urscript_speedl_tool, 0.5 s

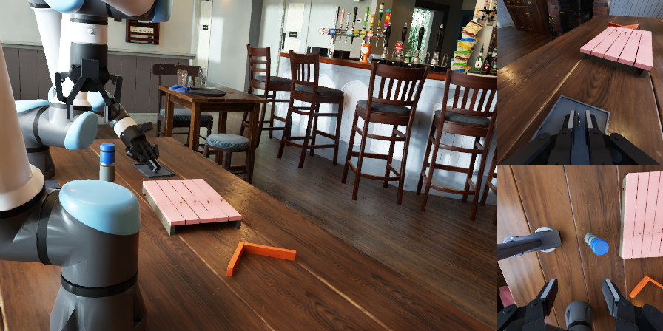R -330 196 1012, 0 100 0, 93 0 36, 64. L -279 447 1523, 68 56 -48, -58 0 -82, 13. Camera 1239, 3 27 96, 100 -10 0

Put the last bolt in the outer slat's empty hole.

speedl(in_tool([0.000, 0.000, 0.000, 0.00, 0.00, 0.00]), a=5) # right
rq_move(63) # right
speedl(in_tool([-0.015, -0.001, 0.011, 0.00, 0.00, 0.00]), a=5) # left
rq_move(216) # left
